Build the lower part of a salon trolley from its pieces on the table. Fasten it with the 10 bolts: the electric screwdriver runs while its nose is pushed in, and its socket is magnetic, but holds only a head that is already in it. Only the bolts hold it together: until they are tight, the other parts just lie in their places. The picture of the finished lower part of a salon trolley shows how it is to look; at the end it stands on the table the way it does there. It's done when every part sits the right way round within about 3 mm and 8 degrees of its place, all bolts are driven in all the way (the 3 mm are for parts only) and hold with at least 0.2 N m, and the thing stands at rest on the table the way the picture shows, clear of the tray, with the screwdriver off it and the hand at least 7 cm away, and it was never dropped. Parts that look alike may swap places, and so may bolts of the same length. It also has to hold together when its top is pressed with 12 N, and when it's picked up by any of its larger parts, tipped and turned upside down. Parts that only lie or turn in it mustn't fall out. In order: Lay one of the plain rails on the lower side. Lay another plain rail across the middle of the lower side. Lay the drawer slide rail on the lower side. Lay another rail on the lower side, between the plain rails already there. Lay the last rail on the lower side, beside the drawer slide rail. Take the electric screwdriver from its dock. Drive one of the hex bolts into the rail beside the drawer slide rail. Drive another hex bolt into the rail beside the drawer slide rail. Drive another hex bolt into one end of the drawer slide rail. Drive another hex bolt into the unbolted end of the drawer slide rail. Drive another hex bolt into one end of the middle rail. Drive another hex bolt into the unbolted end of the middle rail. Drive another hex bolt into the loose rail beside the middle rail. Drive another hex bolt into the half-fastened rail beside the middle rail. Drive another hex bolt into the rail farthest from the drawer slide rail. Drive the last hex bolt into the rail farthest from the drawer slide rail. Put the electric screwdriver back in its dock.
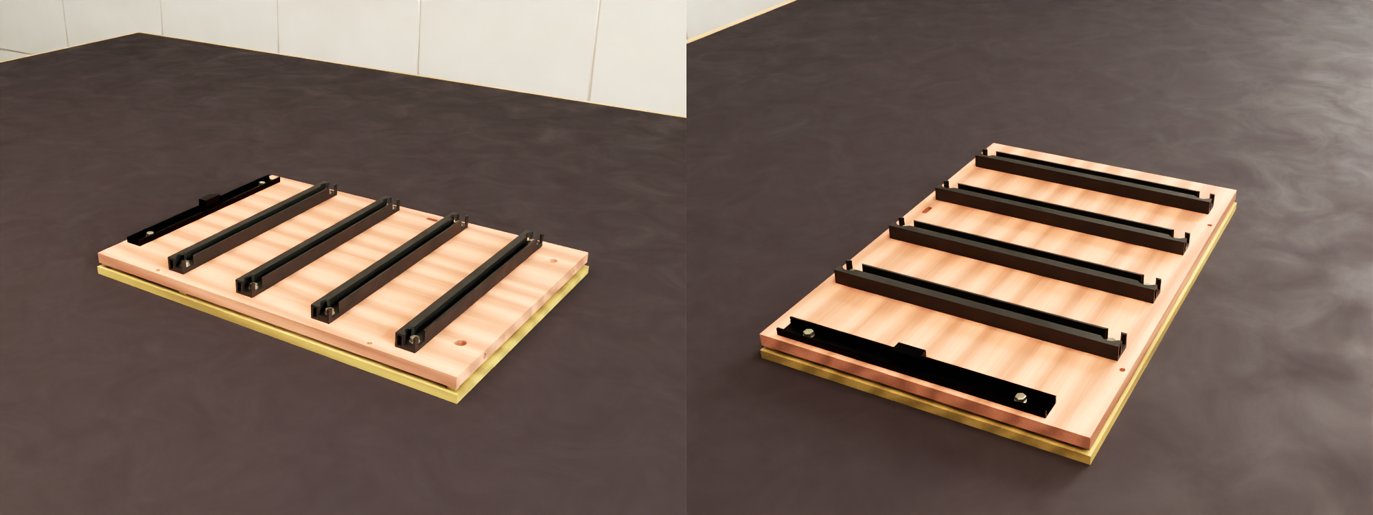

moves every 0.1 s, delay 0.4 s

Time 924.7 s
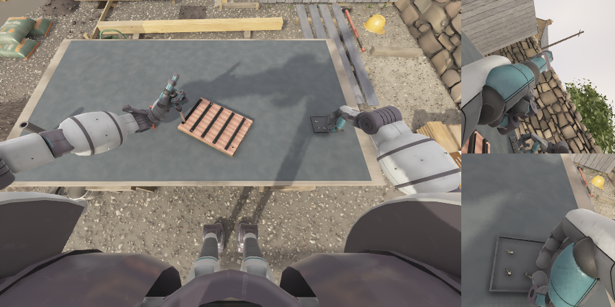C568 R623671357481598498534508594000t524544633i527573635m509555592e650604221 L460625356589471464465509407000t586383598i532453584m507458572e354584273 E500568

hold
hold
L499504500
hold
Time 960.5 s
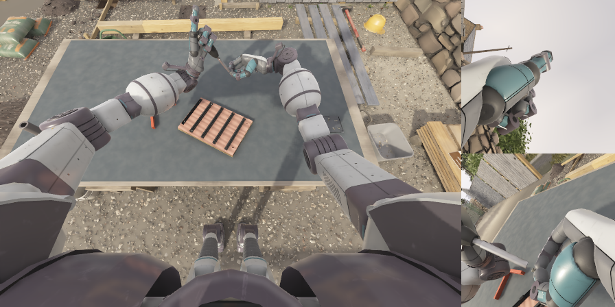C568 R501638404420525446448516584000t524550633i528566635m509555582e579621300 L486584389553435447465540415000t585383598i531454583m507458572e394599306 E500568

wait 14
L501500499501500500500
L502503497
L502505497501501500500
L502504498501501500500
R500499500 L502501499
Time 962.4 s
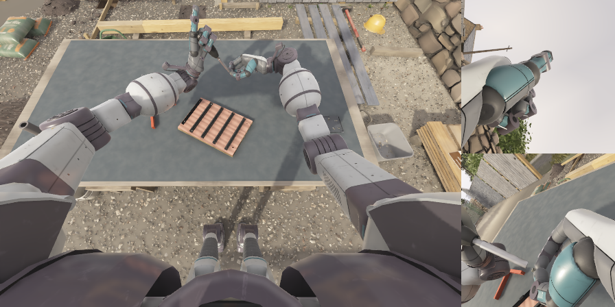C568 R501638404420525446448516584000t524550633i528566635m509555582e579621300 L486584389553435446465540416000t585383598i531454583m507458572e394599306 E500568

L502500499
hold
L501500499
L501501499
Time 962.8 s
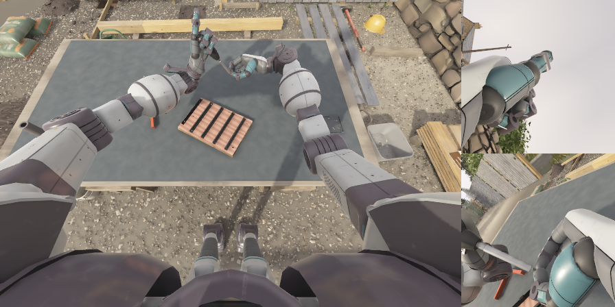C568 R501638404420525446448516584000t524550633i528566635m509555582e579621300 L487586388553435446464541416000t585383598i531454583m507458572e395599306 E500568

hold
L501500500
Rt501503499i501496497m500500499 L501500500
Rm500500498
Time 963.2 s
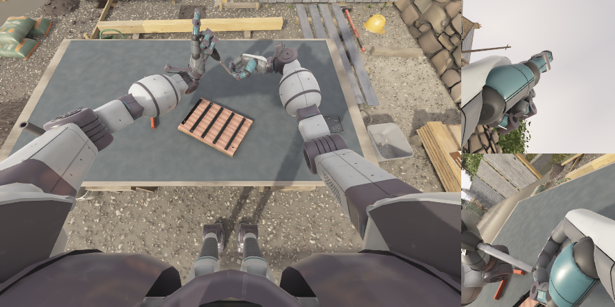C568 R501637404420525446448516584000t524550633i528566635m509555582e579621300 L488587388553435445464541416000t585383598i531454583m507458572e396600307 E500568

Rm500500497 L501500499
hold
hold
Rm500501499 L500498500
